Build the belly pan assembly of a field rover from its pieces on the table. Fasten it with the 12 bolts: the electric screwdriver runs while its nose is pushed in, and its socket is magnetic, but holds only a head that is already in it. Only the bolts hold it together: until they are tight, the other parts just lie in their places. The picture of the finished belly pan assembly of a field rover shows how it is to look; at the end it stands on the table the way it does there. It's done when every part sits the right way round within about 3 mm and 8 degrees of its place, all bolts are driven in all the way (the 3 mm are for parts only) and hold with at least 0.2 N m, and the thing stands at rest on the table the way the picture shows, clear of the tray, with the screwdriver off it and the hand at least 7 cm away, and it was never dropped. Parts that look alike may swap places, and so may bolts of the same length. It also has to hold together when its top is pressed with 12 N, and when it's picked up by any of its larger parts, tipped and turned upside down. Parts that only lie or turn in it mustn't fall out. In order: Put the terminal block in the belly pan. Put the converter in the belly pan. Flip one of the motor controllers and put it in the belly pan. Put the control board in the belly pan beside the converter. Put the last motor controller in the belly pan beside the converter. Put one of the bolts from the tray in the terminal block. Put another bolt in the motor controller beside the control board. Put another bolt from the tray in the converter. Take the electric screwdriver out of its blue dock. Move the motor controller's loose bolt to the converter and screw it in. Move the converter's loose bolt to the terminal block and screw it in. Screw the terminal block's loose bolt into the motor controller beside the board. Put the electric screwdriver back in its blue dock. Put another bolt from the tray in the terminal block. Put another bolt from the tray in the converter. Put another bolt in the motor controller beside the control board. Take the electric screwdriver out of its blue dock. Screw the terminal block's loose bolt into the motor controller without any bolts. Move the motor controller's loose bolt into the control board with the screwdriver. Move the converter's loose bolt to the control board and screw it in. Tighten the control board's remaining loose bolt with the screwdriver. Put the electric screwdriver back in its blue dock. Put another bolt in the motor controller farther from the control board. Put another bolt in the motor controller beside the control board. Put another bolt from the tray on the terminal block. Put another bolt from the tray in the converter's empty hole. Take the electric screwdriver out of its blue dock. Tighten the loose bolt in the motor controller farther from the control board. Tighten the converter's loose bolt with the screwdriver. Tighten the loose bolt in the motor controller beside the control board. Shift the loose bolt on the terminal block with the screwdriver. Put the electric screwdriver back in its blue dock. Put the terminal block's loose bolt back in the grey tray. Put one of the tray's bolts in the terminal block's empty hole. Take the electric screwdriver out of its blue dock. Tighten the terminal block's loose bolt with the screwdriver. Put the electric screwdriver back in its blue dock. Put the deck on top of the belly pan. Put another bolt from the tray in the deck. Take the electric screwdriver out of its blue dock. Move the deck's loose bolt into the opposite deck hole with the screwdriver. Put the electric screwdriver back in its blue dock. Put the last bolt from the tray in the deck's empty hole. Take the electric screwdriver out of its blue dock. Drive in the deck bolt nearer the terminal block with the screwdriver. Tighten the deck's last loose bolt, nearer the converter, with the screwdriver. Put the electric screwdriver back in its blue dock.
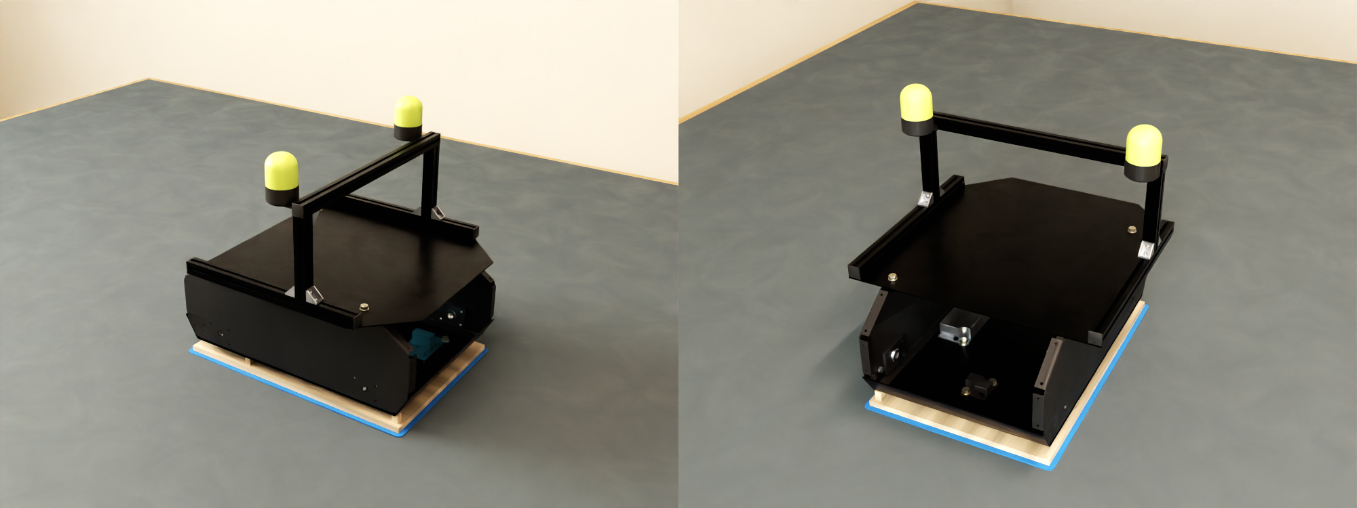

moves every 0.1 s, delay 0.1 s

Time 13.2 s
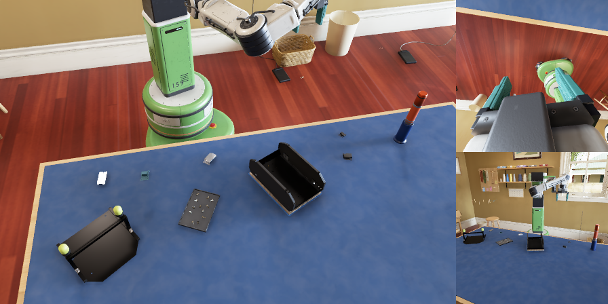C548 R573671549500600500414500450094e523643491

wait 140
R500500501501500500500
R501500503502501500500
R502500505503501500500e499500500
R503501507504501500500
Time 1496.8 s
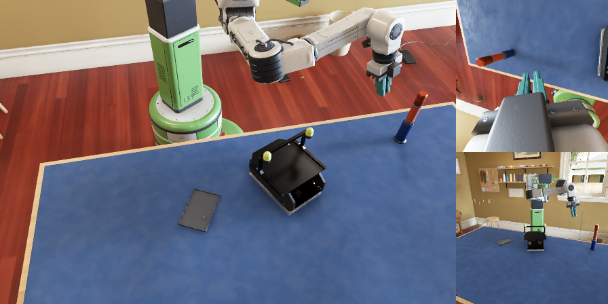C548 R623690482529596497415524454010e524650464

R454500481507520492500
R453501482507520492500e438515500
R453499481507520492500
R453498480508519492500
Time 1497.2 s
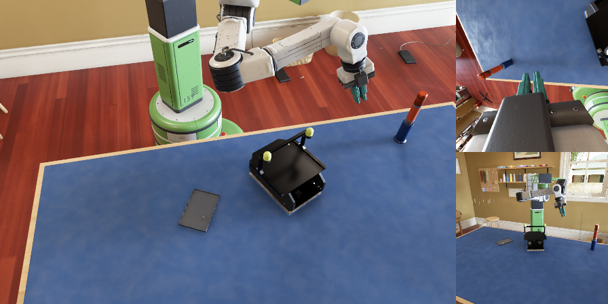C548 R603690473540592496409538484010e497656464

R454499481509519492500e441520514
R454498482509519491500
R454498482510518491500
R454498480510518491500e449522526
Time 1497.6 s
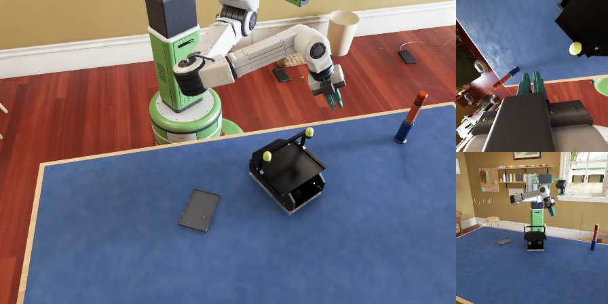C548 R586690466549587496414549512010e478663469

R454501481511518492500
R453502482511517492500
R453504481511517492500
R453505480512517491500e464524535
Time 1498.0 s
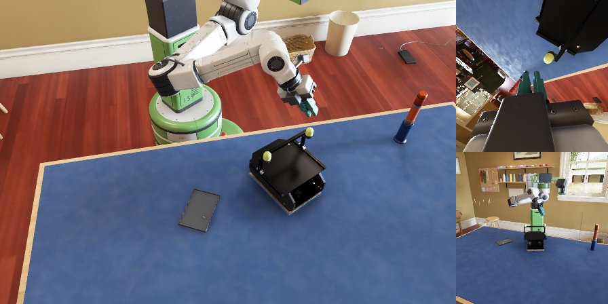C548 R563690457560580495430555545010e453677485

R454508479512516491500
R455510479512515492500
R456513479513514492500
R456516480513514492500e483522530
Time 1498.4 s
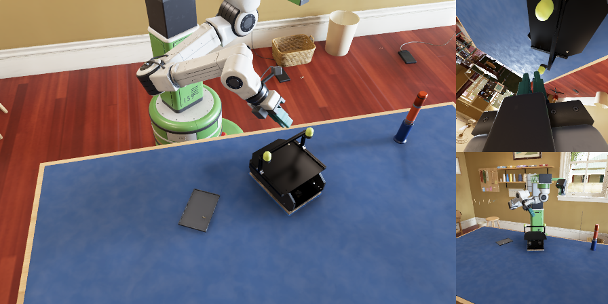C548 R544695448569572495450553569010e442688499

R456519481513514492500
R457522482512513493500
R460525483512511493500
R462528485512511493500e497518521
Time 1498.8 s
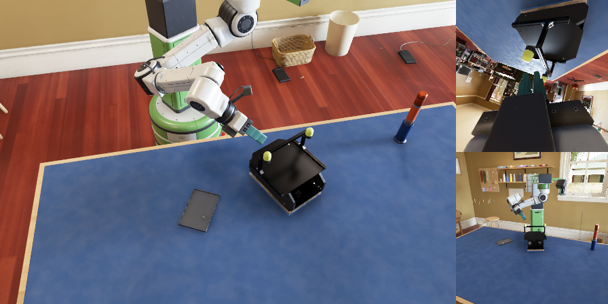C548 R528703441575566494468544584010e438695508

R463532484512510493500
R463535484511509494500
R466538484511509494500
R469538484510508494500
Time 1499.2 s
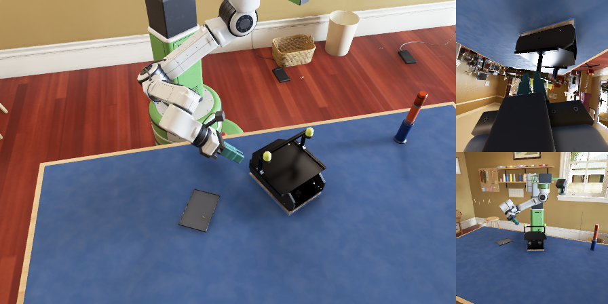C548 R510719433581558493487529595010e438706517

R470540485510507495500e505511502
R470540485510507495500
R469539486511507495500
R470539487511507495500
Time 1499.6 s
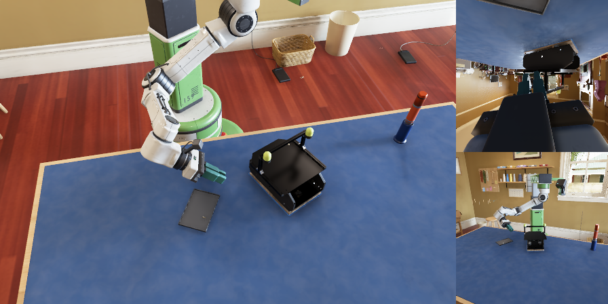C548 R497736426585552493499514599010e441710516

R472539487510507495500
R474540486509506496500e511501483
R481536487506504497500
R489528488503502499500
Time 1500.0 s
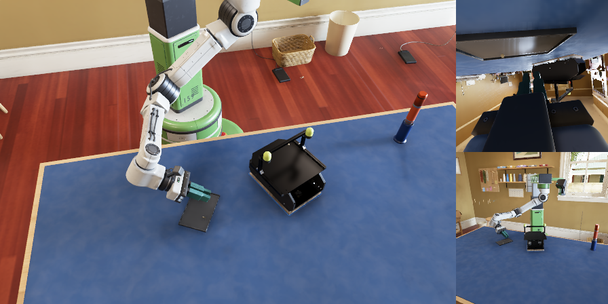C548 R487752421588547493508501600010e446711509

R496518492501501500500
hold
R500501499
hold
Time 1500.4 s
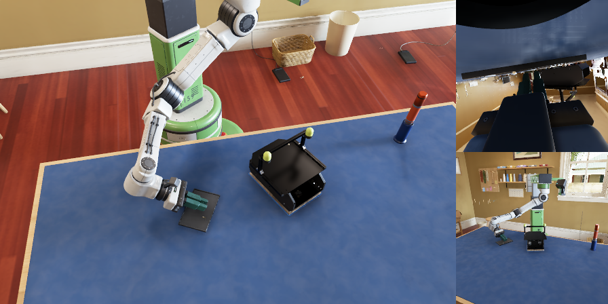C548 R486757418588546492508500600010e449711506

hold
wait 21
R500500499
R499499494
R499499489500501500500
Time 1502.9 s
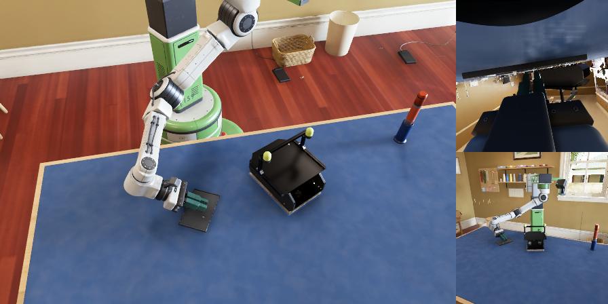C548 R486757418588547492509500600010e450711504

R499499486
R499500485500501500500
R499501487
R499502491
